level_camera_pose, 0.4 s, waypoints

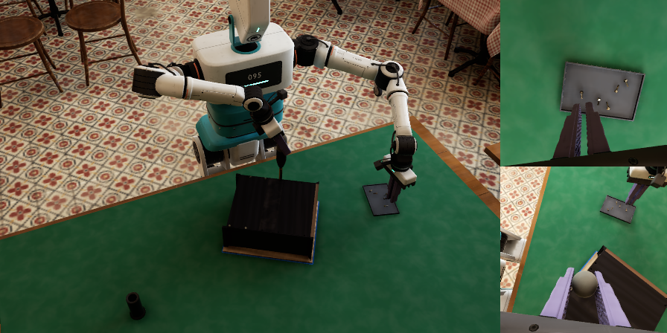R 93 1124 1201, 39 91 15, 37 0 -93, 33. L 490 1356 1177, 3 100 2, -40 0 92, 9. Base. Camera 2160, -1 71 70, 100 2 0
R523781550539591515537500407033 L623839544503600502460500592009 B500500500

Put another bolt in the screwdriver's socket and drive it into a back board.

R523783550539591515537500407001 L623839544503600502460500592010
